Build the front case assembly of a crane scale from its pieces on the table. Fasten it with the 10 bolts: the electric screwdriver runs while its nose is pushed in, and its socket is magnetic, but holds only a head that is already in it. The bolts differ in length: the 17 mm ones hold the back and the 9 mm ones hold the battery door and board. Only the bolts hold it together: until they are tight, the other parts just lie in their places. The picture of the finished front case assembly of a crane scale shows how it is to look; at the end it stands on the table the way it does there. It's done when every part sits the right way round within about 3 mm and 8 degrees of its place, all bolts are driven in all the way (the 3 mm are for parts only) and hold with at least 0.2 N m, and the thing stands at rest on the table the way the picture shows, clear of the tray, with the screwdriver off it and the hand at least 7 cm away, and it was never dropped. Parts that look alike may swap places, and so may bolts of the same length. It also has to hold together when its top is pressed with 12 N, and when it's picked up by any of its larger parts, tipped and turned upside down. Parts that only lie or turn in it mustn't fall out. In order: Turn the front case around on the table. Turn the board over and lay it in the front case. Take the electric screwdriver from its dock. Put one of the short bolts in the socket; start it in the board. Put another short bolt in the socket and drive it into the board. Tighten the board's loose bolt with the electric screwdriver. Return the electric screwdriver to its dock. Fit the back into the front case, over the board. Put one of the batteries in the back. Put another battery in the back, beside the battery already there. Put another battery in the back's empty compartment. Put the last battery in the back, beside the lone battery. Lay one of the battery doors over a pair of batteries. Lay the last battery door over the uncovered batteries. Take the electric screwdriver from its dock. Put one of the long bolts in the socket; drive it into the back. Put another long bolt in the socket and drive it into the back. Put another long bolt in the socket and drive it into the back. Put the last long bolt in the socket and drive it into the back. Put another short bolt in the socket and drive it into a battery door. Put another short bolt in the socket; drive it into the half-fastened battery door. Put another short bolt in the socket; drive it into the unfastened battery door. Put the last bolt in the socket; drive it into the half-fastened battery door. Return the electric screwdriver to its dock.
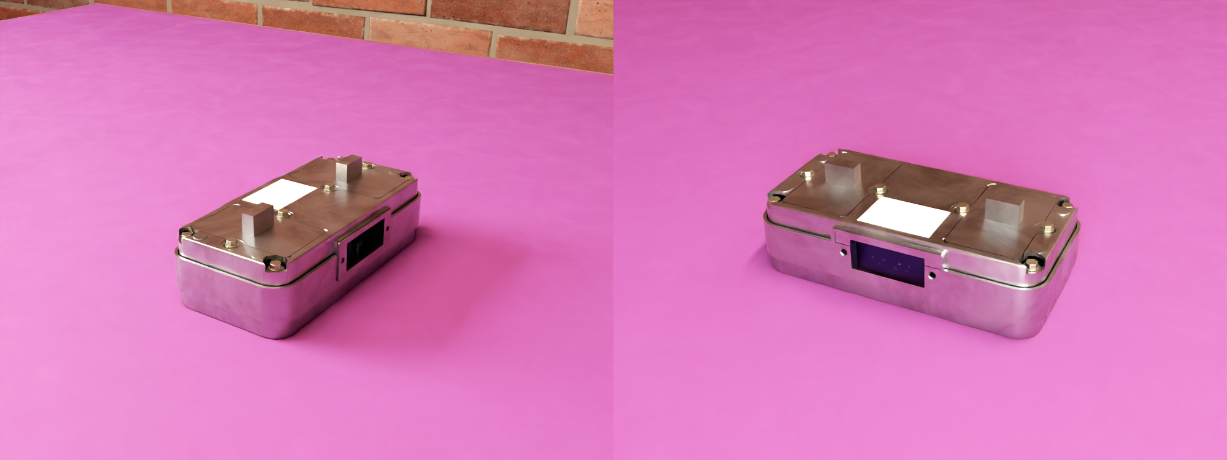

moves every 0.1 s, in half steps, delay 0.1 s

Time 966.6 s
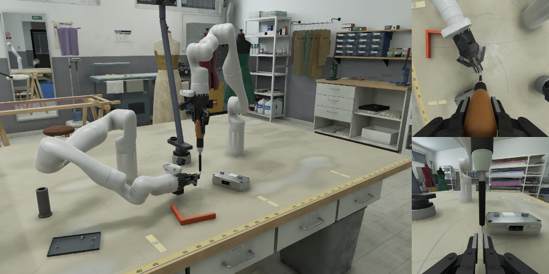C516 R486638578558516580581501441008e369589507 L494588584499600498453502588036e519487658

L598496499
R508498497497500501500 L607498494
R521494495494500503500 L609496493
R535490493489500508500 L607498494501502498500
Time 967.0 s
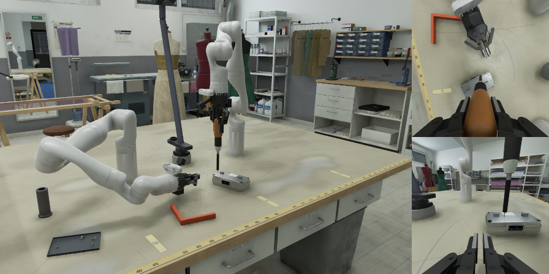C516 R487638578558518579581500441008e371587506 L515587584499600498453501588036e528484659

R548486491485500512500 L604498495
R565480488480500517500 L597498496
R578480489475500518500 L585498497
R584484498474500520500 L560506497
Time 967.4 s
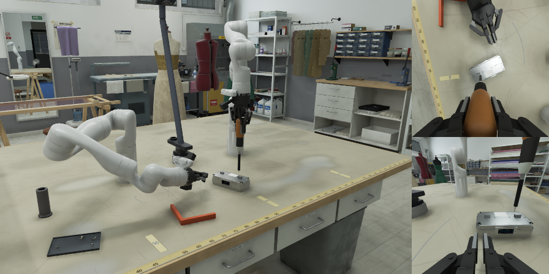C516 R499635575555533577581501441008e388567502 L537587582499600498454501589036e534484658

R583490509474502520500 L530518498
R573500520476502517500 L509518500
R559508526480502512500
R540516523486502509500
